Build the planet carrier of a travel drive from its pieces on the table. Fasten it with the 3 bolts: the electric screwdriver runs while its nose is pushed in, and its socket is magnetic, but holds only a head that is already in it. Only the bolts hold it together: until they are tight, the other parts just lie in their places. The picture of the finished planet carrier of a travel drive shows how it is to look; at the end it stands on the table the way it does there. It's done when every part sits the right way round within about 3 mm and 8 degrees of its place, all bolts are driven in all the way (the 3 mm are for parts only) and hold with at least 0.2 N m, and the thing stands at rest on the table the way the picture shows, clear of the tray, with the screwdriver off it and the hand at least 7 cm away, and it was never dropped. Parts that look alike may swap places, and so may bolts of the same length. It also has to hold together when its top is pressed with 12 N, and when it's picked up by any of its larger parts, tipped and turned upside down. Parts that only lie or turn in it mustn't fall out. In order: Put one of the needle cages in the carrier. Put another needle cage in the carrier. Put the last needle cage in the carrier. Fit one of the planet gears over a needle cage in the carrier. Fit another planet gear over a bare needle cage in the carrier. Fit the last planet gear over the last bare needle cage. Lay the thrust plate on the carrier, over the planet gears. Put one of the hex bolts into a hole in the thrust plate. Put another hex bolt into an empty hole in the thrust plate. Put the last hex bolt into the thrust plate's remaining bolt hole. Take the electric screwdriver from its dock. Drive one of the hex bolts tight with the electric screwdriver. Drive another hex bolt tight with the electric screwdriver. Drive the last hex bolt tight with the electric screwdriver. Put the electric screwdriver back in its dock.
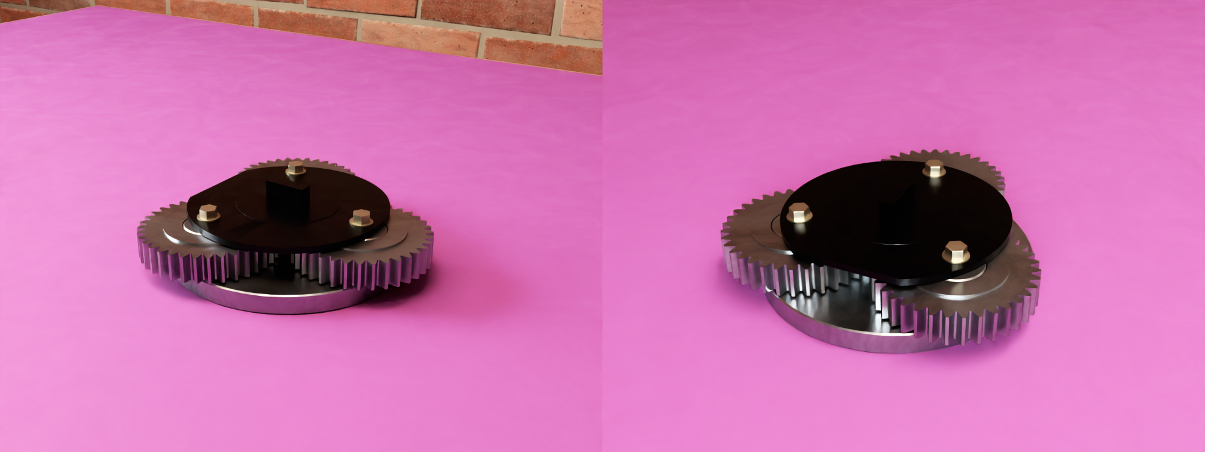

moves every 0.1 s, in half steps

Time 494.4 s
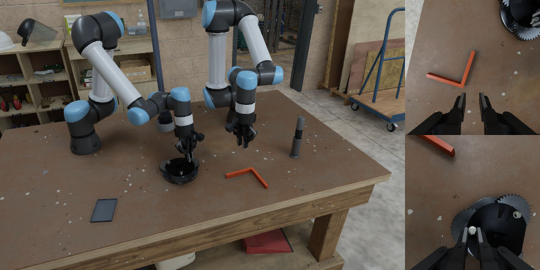C532 R483691514510598484436494423013 L540671508500600500437500577024

R501502498500500500500
R498500499494500493500
R497502501487500485500
R497504503483500479500
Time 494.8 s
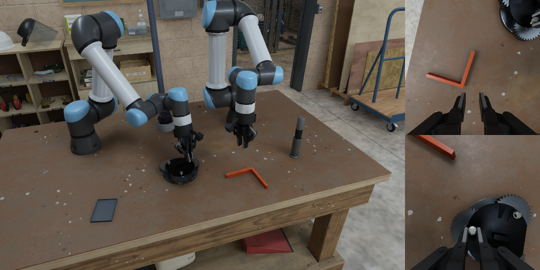C532 R482691514515597480436494423013 L540671508500600500437500578024

R497506503483500479500
R496506505483500479500
R496504505483500479500
R497504503486500483500
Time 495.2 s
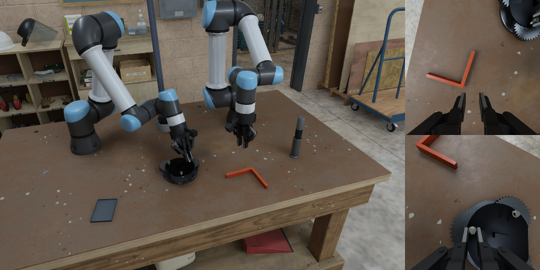C532 R481692515530590468435495424013 L540671508500600500437500577024

R497504501490500489500
R500502500494500493500
hold
hold
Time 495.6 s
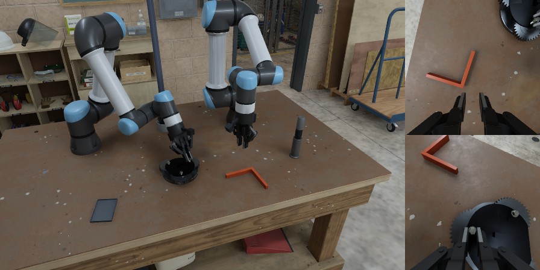C532 R481693515535586464435495424013 L540671508500600500437500578024

hold
hold
R500502500500500500514
R500502500500500500511
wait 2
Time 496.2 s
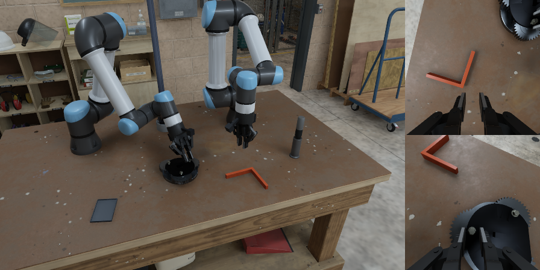C532 R481693515535586464435495424025 L540671508500600500437500578024

hold
hold
hold
hold
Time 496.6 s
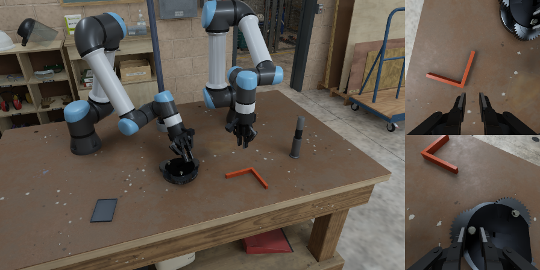C532 R481693515535586464435495424024 L540671508500600500437500578024

hold
hold
hold
hold
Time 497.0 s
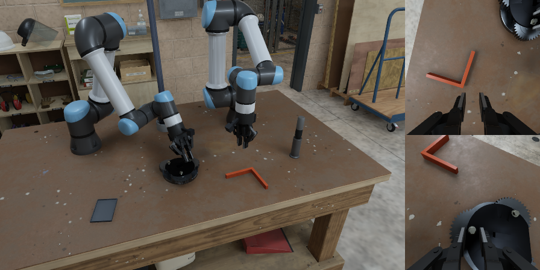C532 R481693515535586464435495424024 L540671508500600500437500578024

hold
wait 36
R500494500 L504498502500500500531
R499488502 L512494503
R497476501 L525486507
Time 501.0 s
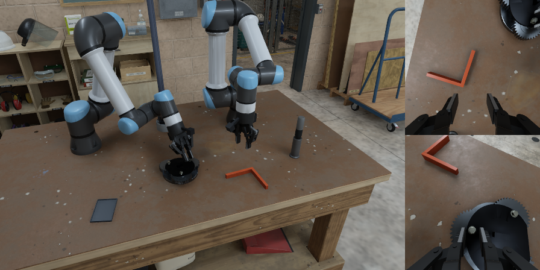C532 R481692515535586464435495424024 L541670509500600500437500577056

R494466499501500503500 L540476514
R481456493505500504500 L556466522
R458452485509500509500 L575462528
R437454473514500513500 L585458530
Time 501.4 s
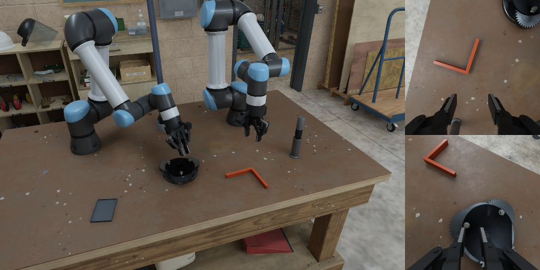C532 R476683514533589467435495424024 L553664513500600499437500578055

R422462464515500516500 L587454531
R409470458517500516500 L586452533
R404474456517500516500 L586456533
R404478456517500516500 L586460533
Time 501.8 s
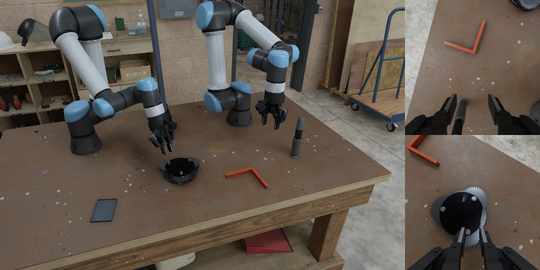C532 R458676505523595477436497423024 L572654520500600499437501578055

R405484458518500519500 L586460533
R408490462518500519500 L585460535
R406494461516500518500 L587462536
R409496463516500518500 L584466532
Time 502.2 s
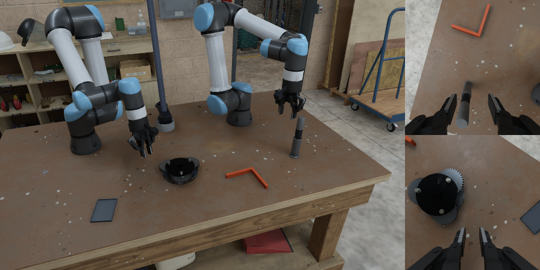C532 R437673496512599489436499423024 L590645528500600499437501578055

R413496464515502516500 L578474527
R425496467511502514500 L564486523
R444494474509500513500 L549498518
R460496482508500510500 L534506513
